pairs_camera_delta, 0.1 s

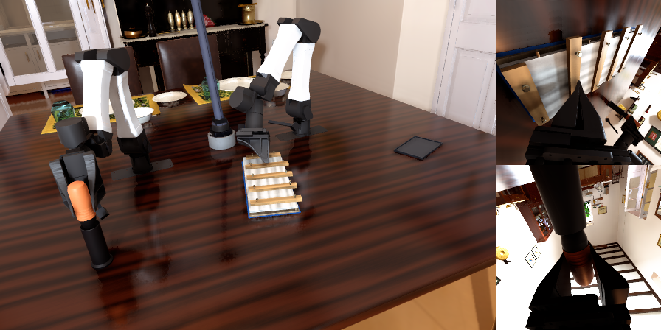R -335 92 735, 37 40 -84, 93 -23 29, 37. L 58 -17 1115, -4 97 -24, -16 -25 -96, 0. Camera 542, -7 -88 -46

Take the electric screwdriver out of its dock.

R: position x=+0 y=+0 z=+0 rotation rx=+0.0 ry=+0.0 rz=+0.1 grip=-10 | L: position x=+0 y=+0 z=+0 grip=+1
